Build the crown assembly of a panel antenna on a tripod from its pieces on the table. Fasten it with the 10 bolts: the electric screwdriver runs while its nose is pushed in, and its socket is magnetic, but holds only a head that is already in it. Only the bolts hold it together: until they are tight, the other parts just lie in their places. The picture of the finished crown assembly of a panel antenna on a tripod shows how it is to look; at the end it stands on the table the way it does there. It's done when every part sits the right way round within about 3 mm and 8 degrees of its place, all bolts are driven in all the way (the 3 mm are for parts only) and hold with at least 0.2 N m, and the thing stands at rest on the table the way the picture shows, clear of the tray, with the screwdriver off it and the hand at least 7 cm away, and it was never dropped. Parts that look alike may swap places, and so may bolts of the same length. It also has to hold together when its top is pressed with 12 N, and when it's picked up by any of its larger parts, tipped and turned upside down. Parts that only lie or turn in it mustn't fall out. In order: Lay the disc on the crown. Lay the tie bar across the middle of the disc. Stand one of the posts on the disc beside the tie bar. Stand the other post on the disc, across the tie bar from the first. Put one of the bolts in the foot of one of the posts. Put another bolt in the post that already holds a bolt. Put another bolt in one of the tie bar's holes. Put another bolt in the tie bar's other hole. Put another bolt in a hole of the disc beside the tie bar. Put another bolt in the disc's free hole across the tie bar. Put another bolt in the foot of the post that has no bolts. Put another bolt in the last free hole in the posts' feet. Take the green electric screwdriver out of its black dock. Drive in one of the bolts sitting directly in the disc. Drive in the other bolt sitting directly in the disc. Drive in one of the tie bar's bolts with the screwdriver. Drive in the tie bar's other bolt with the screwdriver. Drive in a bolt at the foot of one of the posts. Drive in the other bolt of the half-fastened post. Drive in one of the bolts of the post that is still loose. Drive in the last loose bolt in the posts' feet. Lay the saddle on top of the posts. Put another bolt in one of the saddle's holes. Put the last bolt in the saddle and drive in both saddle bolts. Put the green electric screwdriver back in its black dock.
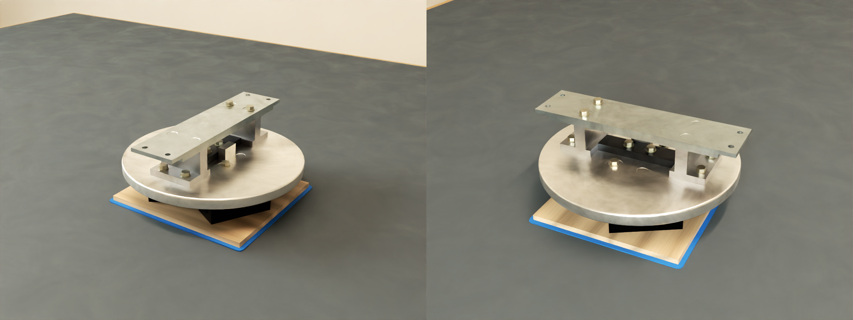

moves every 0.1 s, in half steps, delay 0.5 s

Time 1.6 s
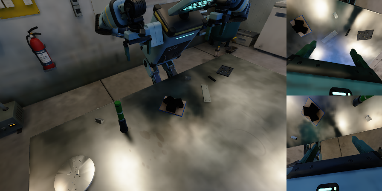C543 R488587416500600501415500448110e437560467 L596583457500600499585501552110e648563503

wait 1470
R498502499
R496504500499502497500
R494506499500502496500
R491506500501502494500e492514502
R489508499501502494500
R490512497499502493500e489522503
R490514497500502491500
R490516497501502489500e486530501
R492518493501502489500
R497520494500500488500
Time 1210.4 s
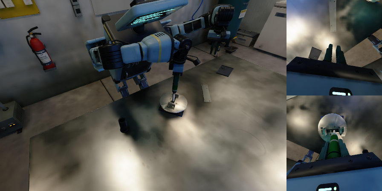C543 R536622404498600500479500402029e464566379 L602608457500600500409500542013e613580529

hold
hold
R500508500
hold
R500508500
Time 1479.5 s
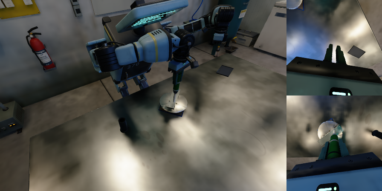C543 R535614394499600501427500432029e461567377 L602608457501600500540500591012e614581527

hold
R500504500
hold
hold
R500504500
hold
R500506500
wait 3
R500506500
hold
hold
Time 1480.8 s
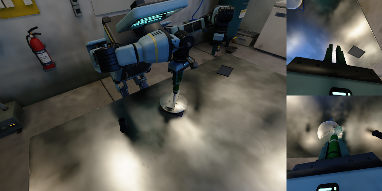C543 R535615394499600501427500432029e461568377 L602608457501600500540500591012e614581527

R501506498
hold
hold
R500506500
R500508500
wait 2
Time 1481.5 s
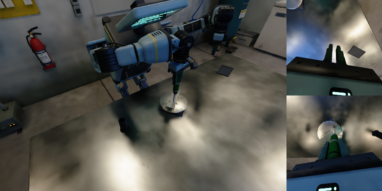C543 R535615394499600501427500432029e461568377 L602608457501600500540500591012e614581527

hold
hold
hold
hold
R500508500
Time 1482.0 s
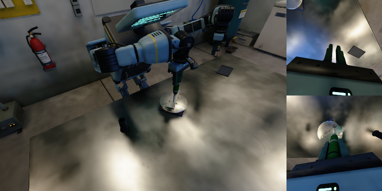C543 R535616394499600501427500432029e461568376 L602608457501600500540500591012e614581527

hold
hold
R501508498
hold
R500508500
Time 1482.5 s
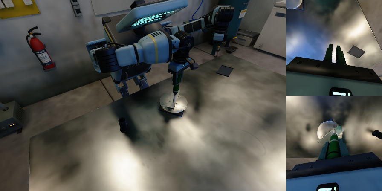C543 R535616394499600501427500432029e461568376 L602608457501600500540500591012e614581527

hold
hold
hold
R501508498
hold
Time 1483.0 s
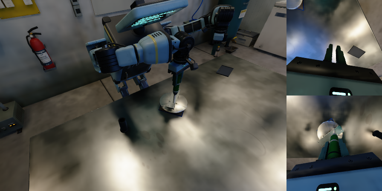C543 R535616394499600502427500432029e461568376 L602608457501600500540500591012e614581527

R500508500
hold
hold
hold
hold
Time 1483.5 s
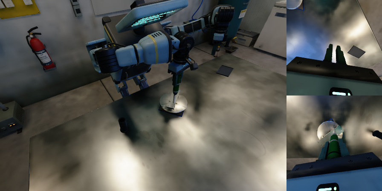C543 R535616394499600501427500432029e461568376 L602608457501600500540500591012e614581527

R500508500
hold
R498508499
hold
hold
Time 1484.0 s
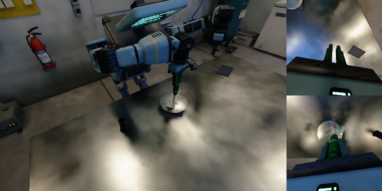C543 R535617394499600501427500432029e461569376 L602608457501600500540500591012e614581527

R501508498
hold
hold
hold
hold
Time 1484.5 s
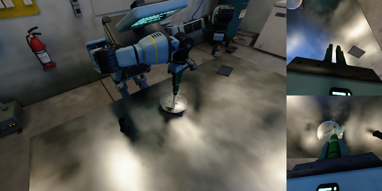C543 R535617394499600501427501432029e460569376 L602608457501600500540500591012e614581527

R501506498500500500500
hold
hold
hold
hold
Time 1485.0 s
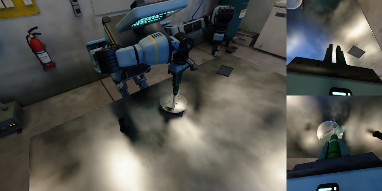C543 R535617394499600501427500431029e461569376 L602608457501600500540500591012e614581527

hold
hold
hold
hold
hold
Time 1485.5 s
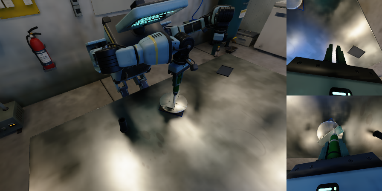C543 R535617394499600502427500432029e461569376 L602608457501600500540500591012e614581527

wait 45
R500506500
R500502500e499494502
R500494500
R500484500
R499476502
R495466504
R491470506
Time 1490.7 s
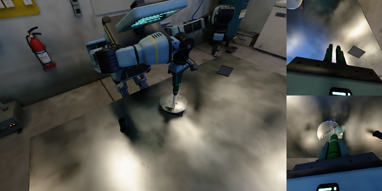C543 R535617394499600501427500432029e461569376 L602608457501600500540500591012e614581527

R485478507
R481490509
R481502509
R484508508
R489512504
